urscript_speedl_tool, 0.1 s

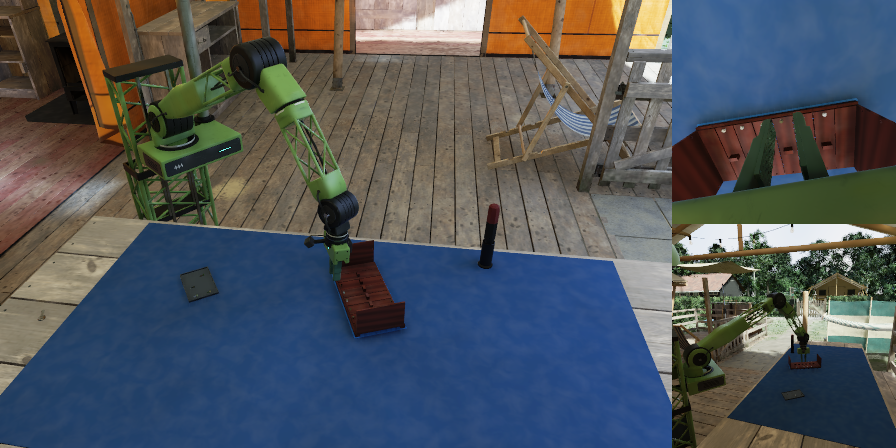R -35 1017 1225, -7 100 -3, -29 1 96, 24. Base. Camera 1097, -2 56 83, 100 3 0

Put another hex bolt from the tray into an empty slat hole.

speedl(in_tool([0.202, 0.139, 0.004, 0.00, 0.52, -0.07]), a=5)
rq_move(197)
set_base([0.000, 0.000, 0.00])
